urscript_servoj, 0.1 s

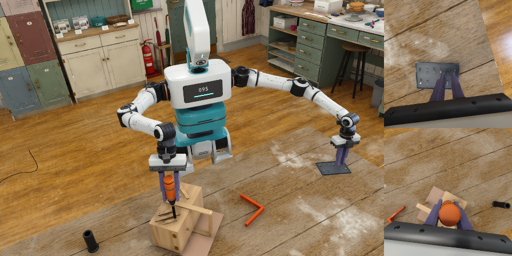R joints 99 30 -85 57 -100 92 -136, 658 -281 1042, 25 -8 -97, -31 -95 0, 37. L joints 67 65 -82 45 -88 74 157, 453 635 791, 0 0 -100, 5 100 0, 17. Torso joints 361. Base. Camera 1455 -338 1854, -82 16 -55, 25 97 -8
servoj([1.7205, 0.5253, -1.4770, 0.9998, -1.7376, 1.5974, -2.3694]) # right
rq_move(182) # right
servoj([1.1756, 1.1362, -1.4353, 0.7911, -1.5272, 1.2922, 2.7341]) # left
rq_move(222) # left
set_torso([0.361])
set_base([0.000, 0.000, 0.0000])

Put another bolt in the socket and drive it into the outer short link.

servoj([1.7201, 0.5307, -1.4765, 1.0118, -1.7377, 1.5984, -2.3627]) # right
rq_move(254) # right
servoj([1.1751, 1.1375, -1.4352, 0.7927, -1.5267, 1.2915, 2.7342]) # left
rq_move(221) # left
set_base([0.000, 0.000, 0.0002])
